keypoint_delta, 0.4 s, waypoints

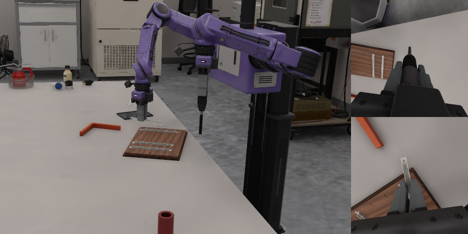R -121 606 1950, 0 100 0, 51 0 86, 9. L 104 381 1550, 0 100 -1, -11 -1 -99, 32. Base. Camera 667, 1 29 96, 100 -4 0

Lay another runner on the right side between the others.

R547506423511500503487500493 L500499500501500510499500491 B500500500
